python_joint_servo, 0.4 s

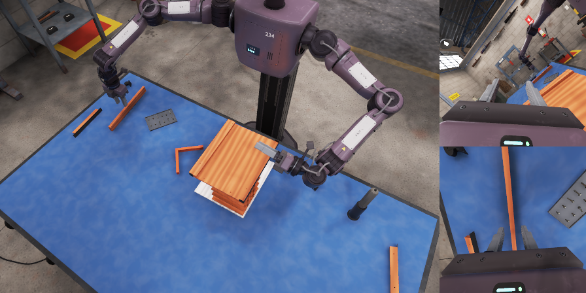R joints 94 63 -122 56 -67 17 78, 481 -582 87, 0 0 -100, -13 99 0, 37. L joints 46 71 -64 91 5 73 25, 503 202 331, 3 -99 17, -63 -15 -76, 58. Torso joints 728. Base. Camera 1051 432 1186, -46 -33 -83, -55 84 -4
right.servo_j([1.648, 1.106, -2.132, 0.973, -1.164, 0.296, 1.358])
right.gripper.move(0.037)
left.servo_j([0.800, 1.238, -1.118, 1.595, 0.095, 1.271, 0.429])
left.gripper.move(0.058)
torso.move(0.728)
base.move(0.000, 0.000, 0.000)

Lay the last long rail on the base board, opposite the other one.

right.servo_j([1.583, 1.168, -2.118, 1.037, -1.091, 0.264, 1.374])
